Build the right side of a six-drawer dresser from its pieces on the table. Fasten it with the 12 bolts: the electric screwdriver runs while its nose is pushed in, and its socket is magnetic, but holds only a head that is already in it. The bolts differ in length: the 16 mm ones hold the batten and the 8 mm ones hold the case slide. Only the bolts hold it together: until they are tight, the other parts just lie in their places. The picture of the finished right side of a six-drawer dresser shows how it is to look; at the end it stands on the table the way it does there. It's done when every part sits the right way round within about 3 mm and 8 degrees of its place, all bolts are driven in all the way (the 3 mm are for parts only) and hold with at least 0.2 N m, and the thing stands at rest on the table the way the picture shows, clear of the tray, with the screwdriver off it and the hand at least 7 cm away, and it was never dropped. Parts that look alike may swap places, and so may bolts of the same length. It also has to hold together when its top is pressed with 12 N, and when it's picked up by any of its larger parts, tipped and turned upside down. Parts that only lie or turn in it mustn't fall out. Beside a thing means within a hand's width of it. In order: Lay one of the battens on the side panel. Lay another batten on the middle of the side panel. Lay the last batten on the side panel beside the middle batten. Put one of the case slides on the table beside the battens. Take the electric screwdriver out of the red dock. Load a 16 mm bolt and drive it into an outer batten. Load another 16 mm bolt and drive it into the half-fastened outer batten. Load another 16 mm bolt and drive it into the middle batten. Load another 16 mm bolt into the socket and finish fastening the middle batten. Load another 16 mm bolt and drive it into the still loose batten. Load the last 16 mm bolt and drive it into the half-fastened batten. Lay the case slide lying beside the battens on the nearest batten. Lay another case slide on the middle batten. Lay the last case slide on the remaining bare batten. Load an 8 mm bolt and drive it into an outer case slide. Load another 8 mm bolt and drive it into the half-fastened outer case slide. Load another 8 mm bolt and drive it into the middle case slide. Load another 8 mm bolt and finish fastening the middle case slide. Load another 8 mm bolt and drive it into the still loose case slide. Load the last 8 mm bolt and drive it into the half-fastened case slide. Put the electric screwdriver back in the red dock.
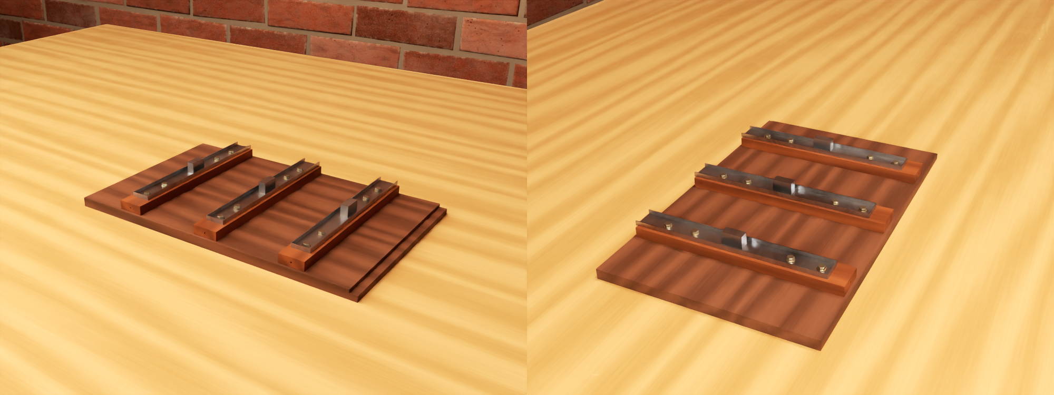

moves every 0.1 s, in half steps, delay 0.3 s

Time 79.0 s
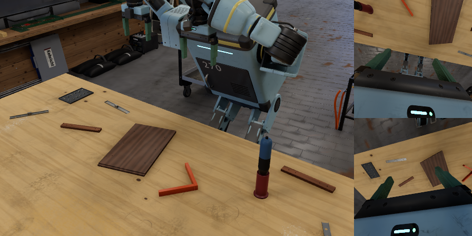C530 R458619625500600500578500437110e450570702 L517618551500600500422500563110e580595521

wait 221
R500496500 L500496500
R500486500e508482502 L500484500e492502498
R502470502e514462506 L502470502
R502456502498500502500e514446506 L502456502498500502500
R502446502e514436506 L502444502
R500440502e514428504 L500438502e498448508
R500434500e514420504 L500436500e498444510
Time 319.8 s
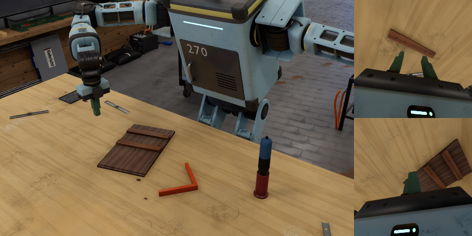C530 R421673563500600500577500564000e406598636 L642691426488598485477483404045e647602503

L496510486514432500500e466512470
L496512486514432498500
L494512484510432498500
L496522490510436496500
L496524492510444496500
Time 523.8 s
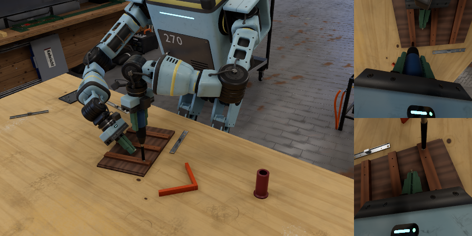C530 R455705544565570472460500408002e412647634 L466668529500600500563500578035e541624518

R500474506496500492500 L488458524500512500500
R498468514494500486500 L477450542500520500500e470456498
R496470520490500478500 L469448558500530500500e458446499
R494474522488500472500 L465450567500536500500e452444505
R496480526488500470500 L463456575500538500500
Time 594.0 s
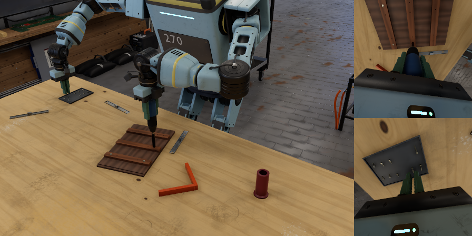C530 R358703675500600500430500428008e398602721 L474670550500600500563500578035e543620517

hold
hold
L498508500
hold
L500508500
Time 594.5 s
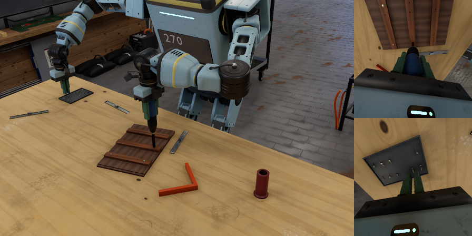C530 R358703675500600500430500428008e398602721 L474670550500600500563500578035e543620517

hold
hold
hold
hold
L500508500
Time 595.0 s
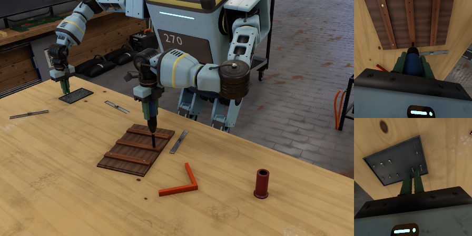C530 R358703675500600500430500428008e398602721 L474670550500600500563500578035e543620517

hold
hold
L500508500
hold
hold
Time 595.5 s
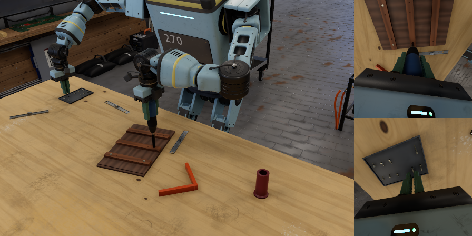C530 R358703675500600500430500428008e398602721 L474670550500600500563500578035e543620517

hold
L500508500
hold
hold
L500508500
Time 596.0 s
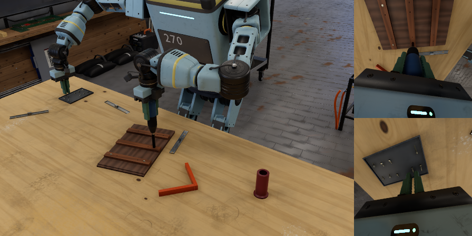C530 R358703675500600500430500428008e398602721 L474670550500600500563500578035e543620517

hold
hold
L498508500
hold
L500508500
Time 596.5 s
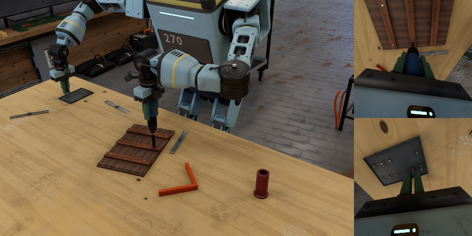C530 R358703675500600500430500428008e398602721 L474670550500600500563500578035e543620517

hold
hold
R500504500500496500500
R500508500500492500500
R500510500500490500500 L500508500
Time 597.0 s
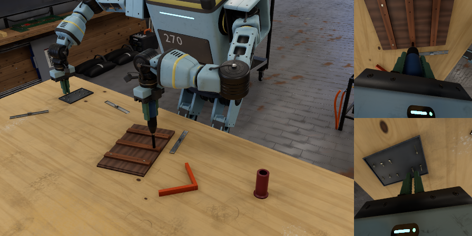C530 R358703675500600500430500428008e398602721 L474671550500600500563500578035e543620517

R498508500500492500500
R498508500500494500500
R498508498500494500500
R500508500
R500508500
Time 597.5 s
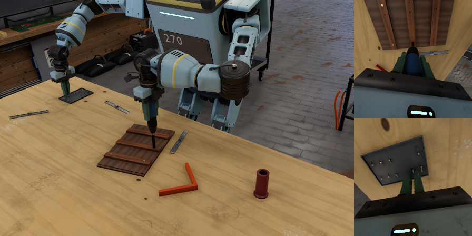C530 R358705675500600500435500424008e398604721 L474671550500600500563500578035e543620517

R498508500
R498506500
R500504498
R500504500
R500504500
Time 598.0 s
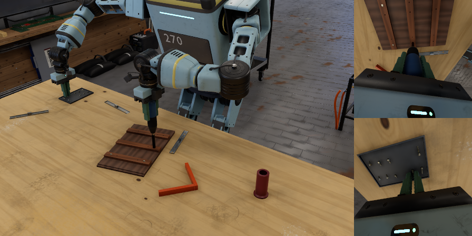C530 R357707675500600500437500422008e397605721 L474671550500600500563500578035e543620517

hold
R500504500
R500504500
R500500500
hold
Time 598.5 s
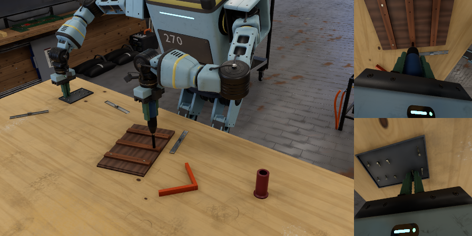C530 R358708675500600500437500422008e397606721 L474671550500600500563500578035e543620517

L498508500
hold
hold
L500508500
R500500500500500500492
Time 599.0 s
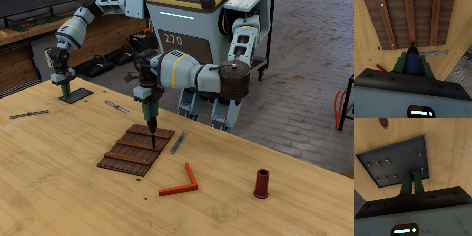C530 R358708675500600500437500422008e397606721 L474671550501600500563500578035e543620517

hold
hold
hold
hold
R500496500
R500488500
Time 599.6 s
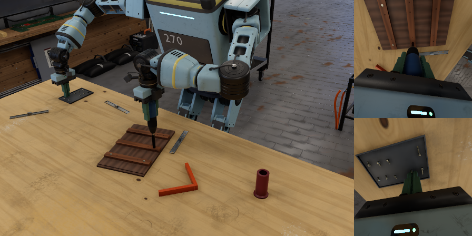C530 R358708675500600500437500422002e398606721 L474671550500600500563500578035e543620517

R498478500
R498474498
R500484498
hold
R500500500
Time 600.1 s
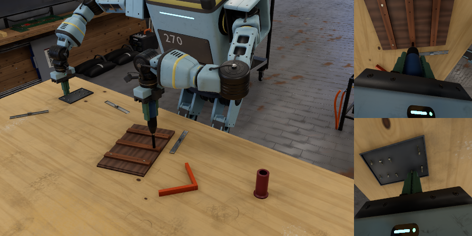C530 R358704675500600500437500422002e398602721 L474671550500600500563500578035e543620517

hold
hold
hold
hold
hold
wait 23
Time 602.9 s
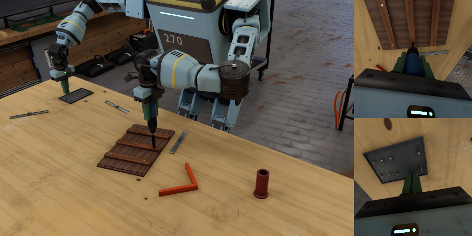C530 R358703675500600500437500422002e398602721 L474671550500600500563500578035e543620517

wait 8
R502496496
R506490492500500498500
R518486482500498496500
R532486468498498494500
R547490455496496490500
R559494443494496488500
R567498437494496488500
R569502435494494486500
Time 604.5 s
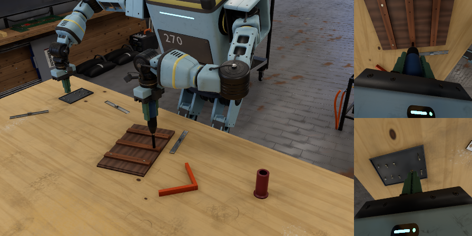C530 R363700669503600499438501421002e397601721 L474671550500600500563500578035e543620517

R571504431494494486500
R569502429492496486500
R567500429492496486500
R569498429494496488500
R565500429494496488500
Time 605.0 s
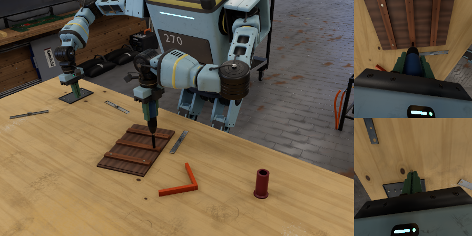C530 R379700653514599494442504419002e397609719 L474671550500600500563500578035e543620517

R565502429492494486500
R565502431492494486500
R569500433492496488500
R567500433492496488500
R567500431492496488500
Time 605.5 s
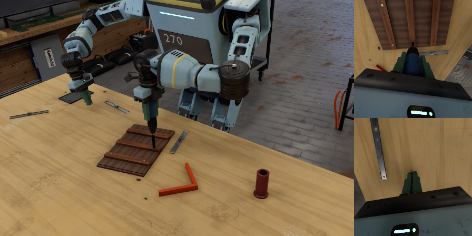C530 R399700632528595488447505416002e397627710 L474671550500600500563500578035e543620517

R567500431492496488500
R569500431492496488500
R569498431492496486500
R571498431492496486500
R571498433492496488500
